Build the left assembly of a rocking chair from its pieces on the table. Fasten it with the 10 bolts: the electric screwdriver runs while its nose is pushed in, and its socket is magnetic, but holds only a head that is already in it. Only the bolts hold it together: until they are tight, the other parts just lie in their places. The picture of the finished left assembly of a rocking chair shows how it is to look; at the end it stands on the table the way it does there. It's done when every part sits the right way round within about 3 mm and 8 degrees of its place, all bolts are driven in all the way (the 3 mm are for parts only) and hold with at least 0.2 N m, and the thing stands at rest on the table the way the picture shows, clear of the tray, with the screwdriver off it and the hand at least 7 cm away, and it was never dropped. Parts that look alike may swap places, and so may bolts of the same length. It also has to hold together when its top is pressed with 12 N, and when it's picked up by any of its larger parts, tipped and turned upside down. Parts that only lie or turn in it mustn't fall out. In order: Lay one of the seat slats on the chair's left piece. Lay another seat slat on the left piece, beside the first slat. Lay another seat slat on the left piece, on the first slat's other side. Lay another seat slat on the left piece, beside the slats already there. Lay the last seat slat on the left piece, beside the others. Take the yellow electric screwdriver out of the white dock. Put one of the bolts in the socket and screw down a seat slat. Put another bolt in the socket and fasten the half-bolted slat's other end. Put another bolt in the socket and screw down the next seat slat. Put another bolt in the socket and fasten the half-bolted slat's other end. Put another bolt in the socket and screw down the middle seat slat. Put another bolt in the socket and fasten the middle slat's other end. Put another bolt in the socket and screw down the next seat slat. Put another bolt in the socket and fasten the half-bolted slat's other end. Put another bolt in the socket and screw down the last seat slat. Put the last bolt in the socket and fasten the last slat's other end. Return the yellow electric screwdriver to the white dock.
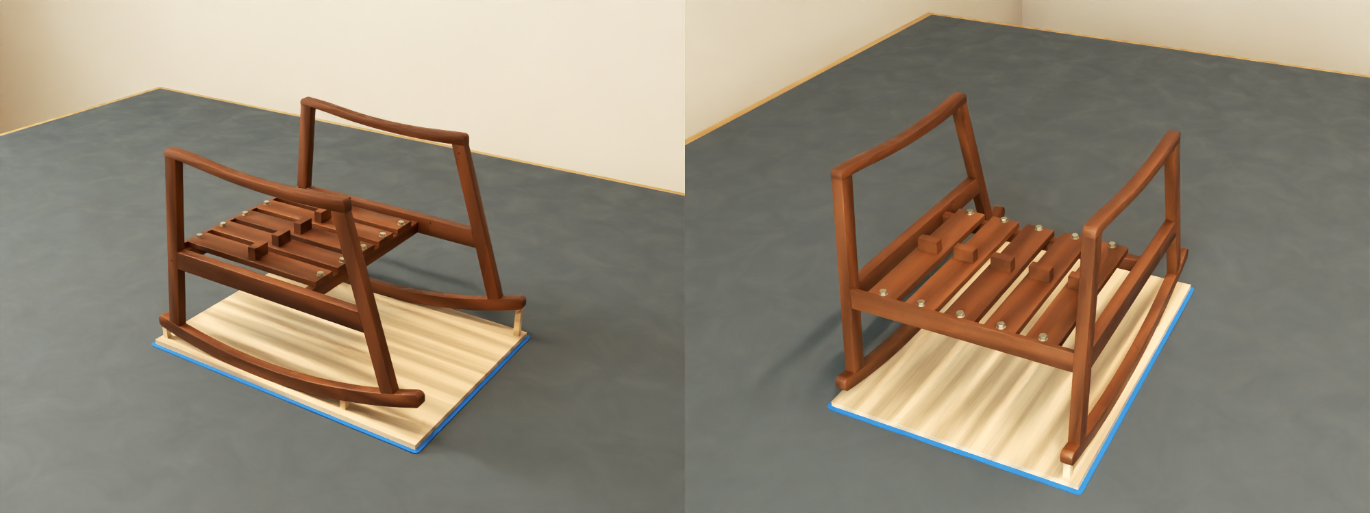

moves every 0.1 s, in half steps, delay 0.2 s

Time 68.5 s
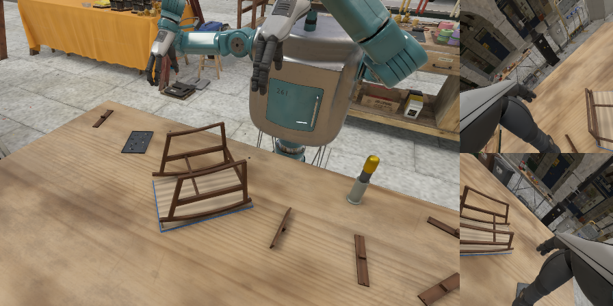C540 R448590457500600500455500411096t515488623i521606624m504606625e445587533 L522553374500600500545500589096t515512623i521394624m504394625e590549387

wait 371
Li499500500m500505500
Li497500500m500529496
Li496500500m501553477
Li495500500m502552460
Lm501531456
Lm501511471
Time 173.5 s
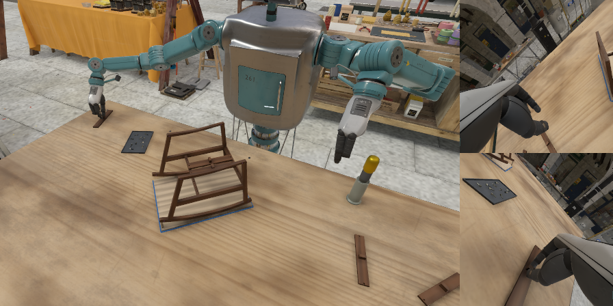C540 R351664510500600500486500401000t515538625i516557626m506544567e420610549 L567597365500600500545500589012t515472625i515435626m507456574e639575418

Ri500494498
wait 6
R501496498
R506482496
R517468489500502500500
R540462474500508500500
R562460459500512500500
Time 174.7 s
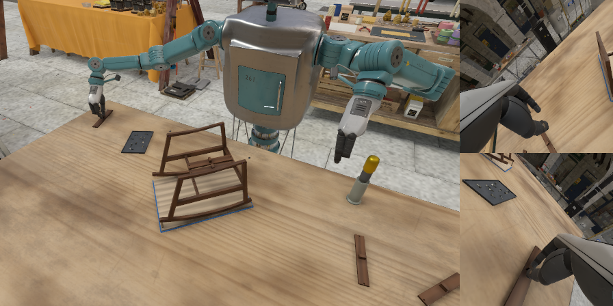C540 R352661509500600500486500401000t515538625i516557626m506544567e421610552 L567597365500600500545500589012t515472625i515435626m507456574e639575418

R576460451500516500500
R578460446498520499500
R579462444498524499500
R579462444498528499500
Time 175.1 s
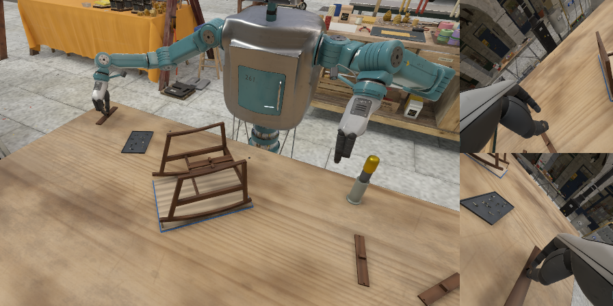C540 R365653501499600501476501403000t515538625i516557626m506544567e429616562 L567597365500600500545500589012t515472625i515435626m507456574e639575418

R580462445498532499500
R583464443499536497500e515522495
R582464445499540497500
R582462445499542497500
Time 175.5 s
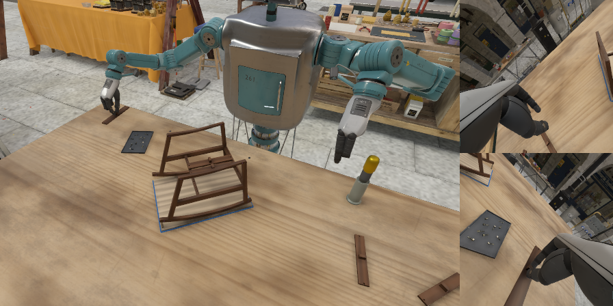C540 R382645489499600501456500410000t515538625i516557626m506544567e433621564 L567597365500600500545500589012t515472625i515435626m507456574e639575418

R582462445498544499500
R582462445498546499500
R582462445499544497500
R580462445499540497500e460486413
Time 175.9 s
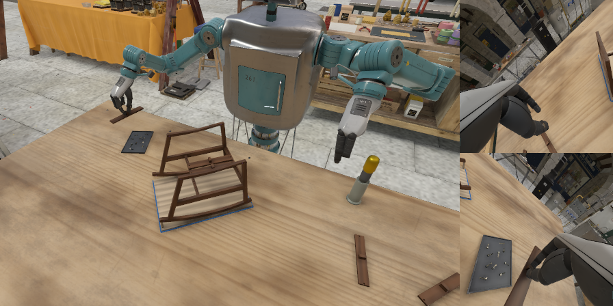C540 R399637478499600500430499428000t515538625i516557626m506544567e430622557 L567597365500600500545500589012t515472625i515435626m507456574e639575418

R580464446500536500500e457470405
R577464448500532500500e454448406
R564468455498522499500e448418427
R549476465499516497500e451400448
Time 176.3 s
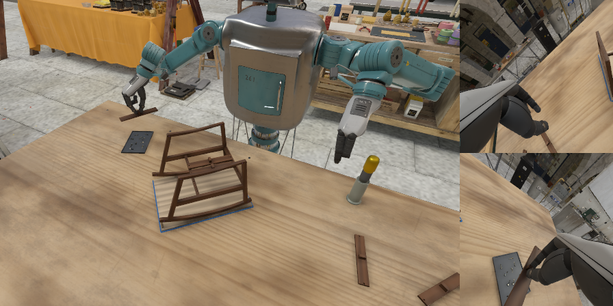C540 R417629466499600500413499451000t515538625i516557626m506544567e421615537 L567597365500600500545500589012t515472625i515435626m507456574e639575418

R541482470501514496500e460398453
R543480469500512496500t500506498e473400445
R549478467499510497500e485408437
R552476464501510498500e496414430
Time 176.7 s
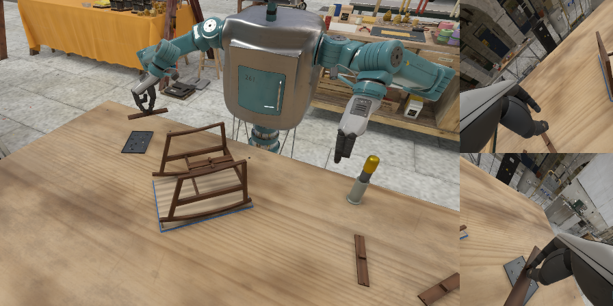C540 R427624459498600500407499463000t515538625i516557626m506544567e413595526 L567597365500600500545500589012t515472625i515435626m507456574e639575418

R558474460501508498500e509416420
R569472453501508498500e521418410
R577468448e534424404
R580462445500502500500e544430405
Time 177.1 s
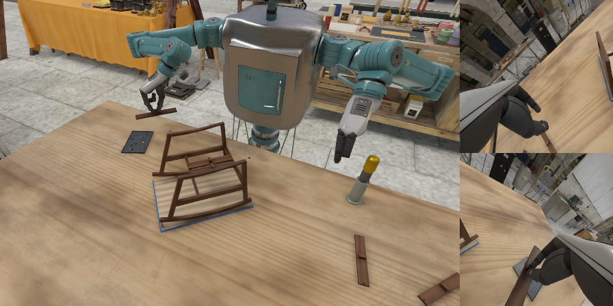C540 R439619451499600500405499469000t515538624i516557626m506544567e414577509 L567597365500600500545500589012t515472625i515435626m507456574e639575418

R582462445e554434411
R584462446e564426421
R586460447e571418430
R582462445e577418441
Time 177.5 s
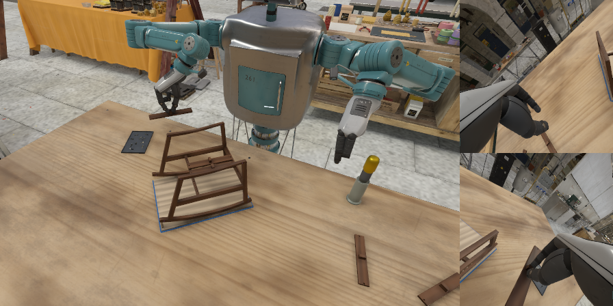C540 R456611439499600500404499471000t515538624i516557626m506544567e426562490 L567597365500600500545500589012t515472625i515435626m507456574e639574418

R573468448e578424457 Le500500500
R561470461e571430471
R546482474i501495498e554454482
R530482477e538466491
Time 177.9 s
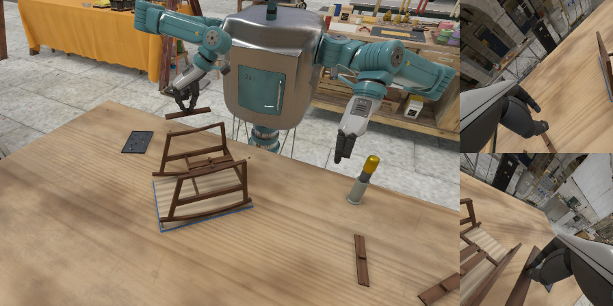C540 R472604428499600500404499471000t515538624i516557626m506544567e442546479 L567597365500600500545500589012t515472625i515435626m507456574e639575418

R518492485
R510494491
R506500496
hold
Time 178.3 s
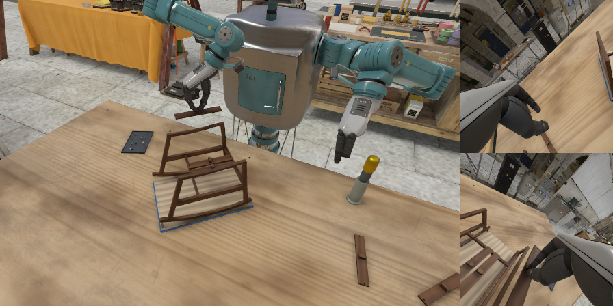C540 R478601424499600500404499471000t515538624i516557625m506544567e448542477 L567597365500600500545500589012t515472625i515435626m507456574e639574418

hold
hold
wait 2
B502502500
B507508500
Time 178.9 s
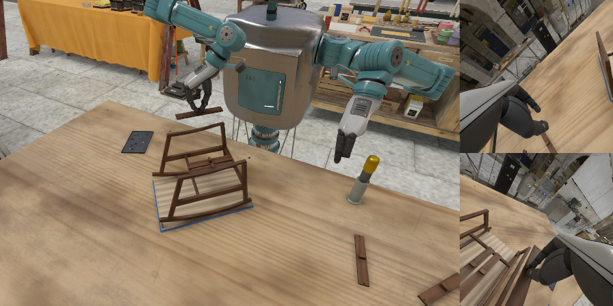C540 R478601424499600500404499471000t515538624i516557625m506544567e448542477 L567597365500600500545500589012t515472625i515435626m507456574e639574418

B512514500
B511512500
hold
B500501500
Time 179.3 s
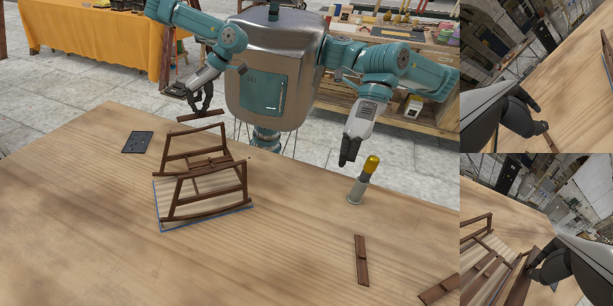C540 R481601418499600500404499471000t515538624i516557625m506544567e450542472 L569598359500600500545500589012t515472625i515435626m507456574e641574412

B500500499
B501502499
B503503500
Rt501506498 B503504500
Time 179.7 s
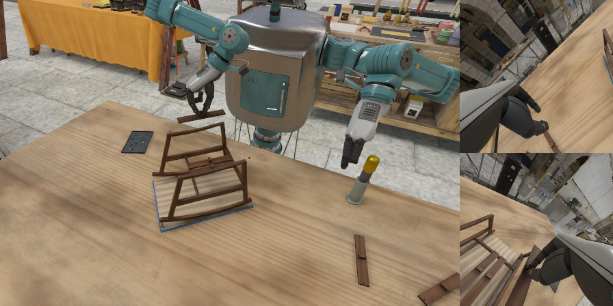C540 R481601418499600500404499471000t515538624i516557625m506544567e450542471 L569597359500600500546500589012t515472625i515435626m507456574e642574412

B504504500
B504505500
B505505500
B505506500
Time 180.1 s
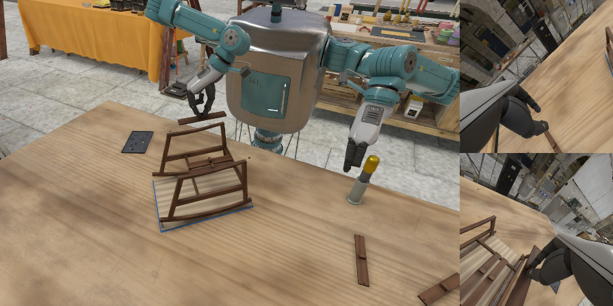C540 R482601416499600500404499471000t515538624i516557625m506544567e451542469 L570597357500600500546500589012t515472625i515435626m507456574e643574410

B506507500
B506507500
B506507500
B506507500
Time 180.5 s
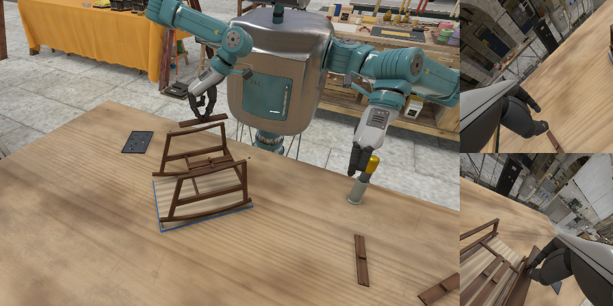C540 R483601412499600500404499471000t515538624i516557625m506544567e453542465 L572597353500600500546500589012t515472625i515435626m507456574e644574406

B507508500
B507508500
B507508499
B507508499
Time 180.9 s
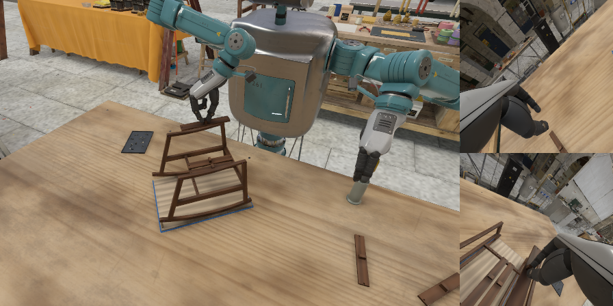C540 R485601408499600500404499471000t515538624i516557625m506544567e454542461 L573597349500600500546500589012t515472625i515435626m507456574e646574402

B507508500
B507508500
B507508500
B506507500
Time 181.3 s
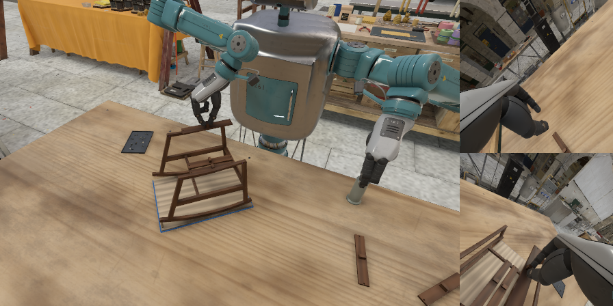C540 R486601404499600500404499471000t515538624i516557625m506544567e456542457 L575597345500600500546500589012t515472625i515435626m507456574e647574397

B506507500
B506507500
B506506500
R500500500 B505505500
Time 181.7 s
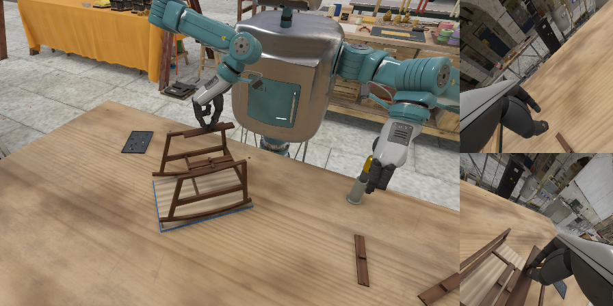C540 R488601400499600500404499471000t515538624i516557625m506544567e457542453 L576597341500600500546500589012t515472625i515435626m507456574e649574394

B504505499
B504505499
B504504500
B503503500
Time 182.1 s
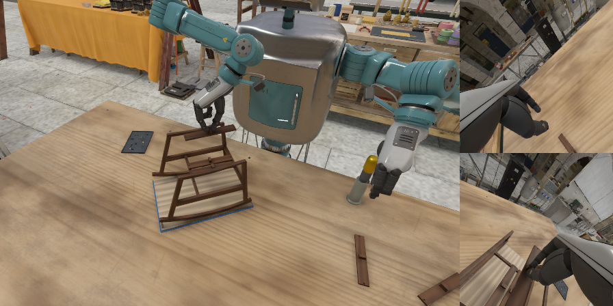C540 R489601397499600500404499471000t515538624i516557625m506544567e458542451 L577597338500600500546500589012t515472625i515435626m507456574e650574391

B502502500
B501502500
hold
hold
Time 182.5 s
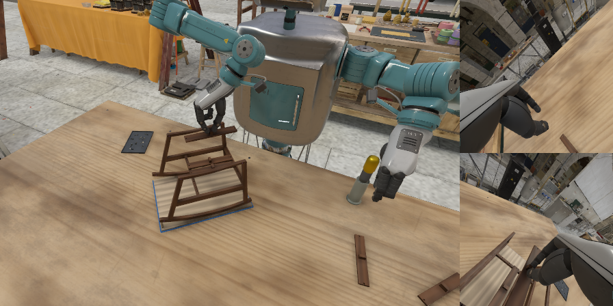C540 R489601396499600500404499471000t515538624i516557625m506544567e459542449 L578597337500600500546500589012t515472625i515435626m507456574e650574389

hold
hold
hold
hold
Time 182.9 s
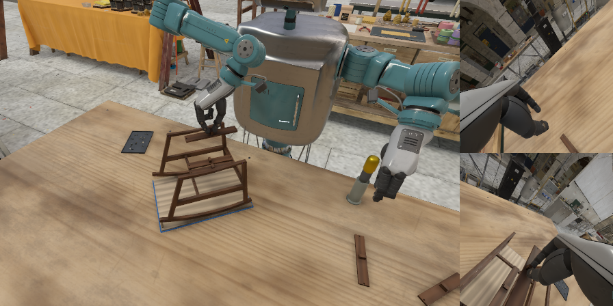C540 R489601396499600500404499471000t515538624i516557625m506544567e459542449 L578597337500600500546500589012t515472625i515435626m507456574e650574389

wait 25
R500502500
R501512498
R502528494
R504552489
R507572486
R506584485498498499500
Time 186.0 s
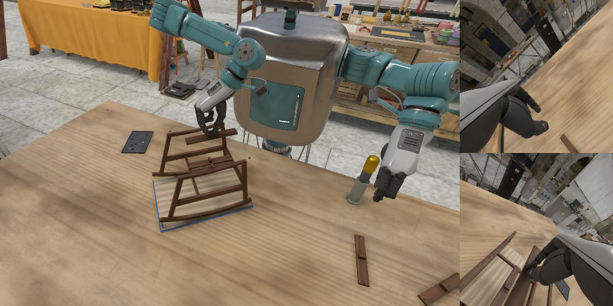C540 R490605395499600500404499471000t515538624i516557625m506544567e459545447 L578597337500600500546500589012t515472625i515435626m507456574e650574389

R506588485e508544478
R502584490 Le500500500
R502574494e506538483
R501560496
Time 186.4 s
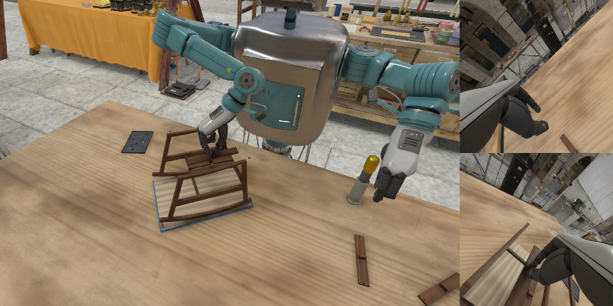C540 R491622392499600500404499470000t515538624i516557625m506544567e461555442 L578597337500600500546500589012t515472625i515435626m507456574e650573390

R501532496
R503518503
R502512501
hold
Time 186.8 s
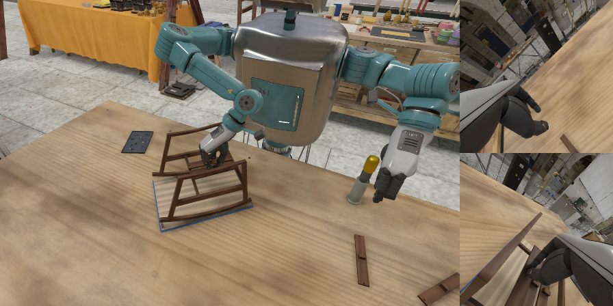C540 R491633391499600500405499470000t515538624i516557625m506544567e462560440 L578597337500600500546500589012t515472625i515435626m507456574e650574389

hold
hold
hold
hold
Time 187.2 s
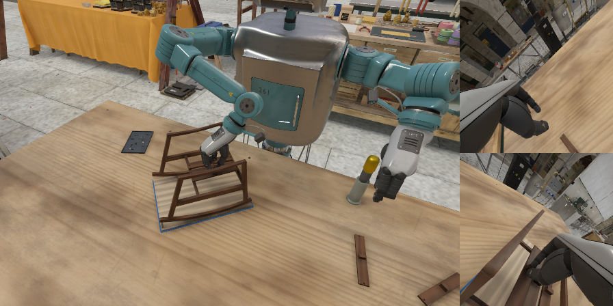C540 R491635391499600499404499470000t515538624i516557625m506544567e462560440 L578597337500600500546500589012t515472625i515435626m507456574e650574389

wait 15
R500504500
R502510501500502504500
R501512503
R501510503
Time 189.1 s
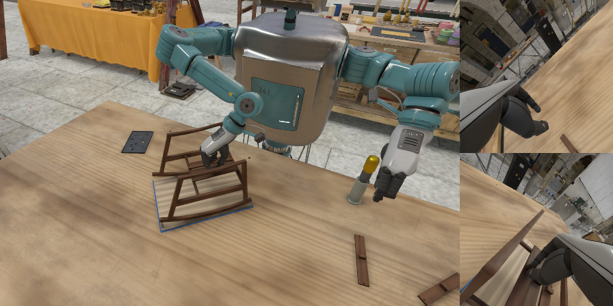C540 R491636391498600500404498471000t515538624i516557625m506544567e463561439 L578597337500600500546500589012t515472625i515435626m507456574e650574389

R500510500499500502500
R500508500
R502506501
hold
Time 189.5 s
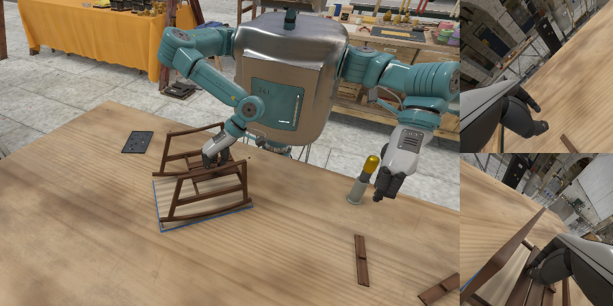C540 R491638391497600499404497471000t515538624i516557625m506544567e463562438 L578597337500600500546500589012t515472625i515435626m507456574e650574389

R504504501
R504504501
hold
hold
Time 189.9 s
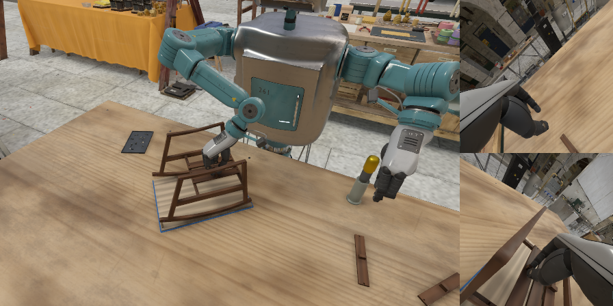C540 R492638392497600499404497471000t515539624i516558626m506544567e464563438 L578597337500600500546500589012t515472625i515435626m507456574e650574389

hold
Ri501494499
hold
hold
hold
hold
hold
hold
Rt501505499
hold
hold
hold
hold
hold
hold
hold
hold
hold
hold
hold
hold
hold
hold
hold
hold
hold
hold
hold
hold
hold
hold
Rt501504499
hold
hold
hold
hold
hold
hold
hold
hold
hold
hold
Ri501493498
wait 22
Rt501503499i501495498 L500502500500502500500
Rt500501500i500498500 L504516500500512500500
Rt500499500i500501500 L509534499501524503500
Rt500499500i500501500 L515552499503542503500
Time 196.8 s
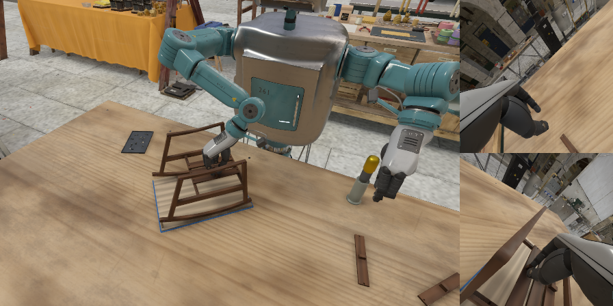C540 R492638392497600499404497471000t515539624i516557626m506544567e464563438 L578598337500600500547500588012t515472625i515435626m507456574e651575390

Rt500498500i500502500 L517562500505560504500t500499500
Rt500497500i500502500 L518562498505574504500
R498498499t500493500i499505499m500500501 L518556498506582507500
R493480502500498500500t500488500i499508499m500500502 L515550499507586505500
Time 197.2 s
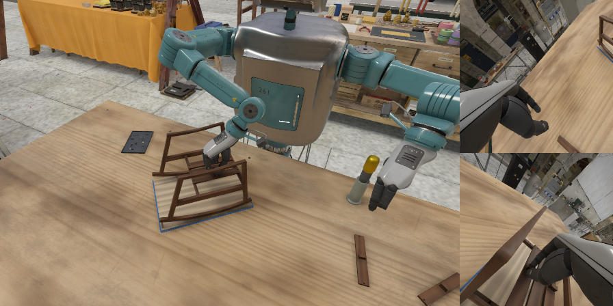C540 R492638392497600499404497471000t515538624i516559626m506544567e464563438 L581609337499600503575499567011t515472625i515435626m507456574e655578393

R483458504500496500500i499506499m500501504 L511544498507586503500
R456446514501488498500t500496500i499503500e456456539 L509540499506586500500e441516457
R428444522501478498500m500500502 L508538501506586500500
R412446531501464498500i500499500m500500502 L510536502507588498500
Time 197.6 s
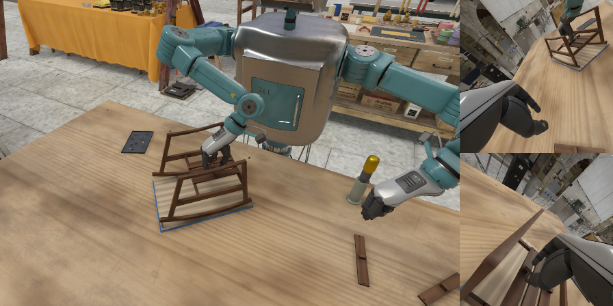C540 R490633392497600499405497469014t515527624i515566625m506545570e459557442 L584619337499600509599500511011t515471625i515435626m507456574e648583388

R408450534501454498500 L510538502508588496500
R411452533501444498500m500500502e407476623 L508538501506586496500
R413452532503440499500 L508538501505584493500
R421456528503448499500 L507534503503576493500e405490475
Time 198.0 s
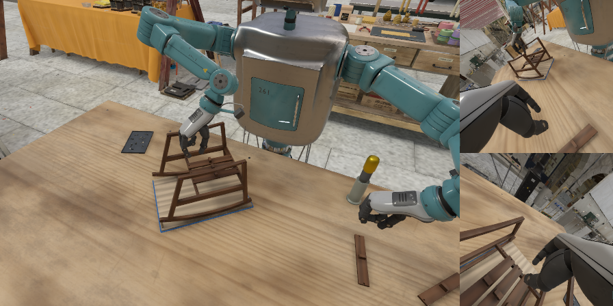C540 R472621399499600499418498443013t515528624i515566625m507545572e439550464 L586627337506599513587501450011t515471625i515435626m507456574e629585378

R429464525501458498500m500499501 L506530502503568493500e418476484
R431466524501466498500 L508532501501566492500e428470488
R422466526502472501500m500499501 L513538500501572492500e434480493
R412462529502478501500 L515544501501578492500
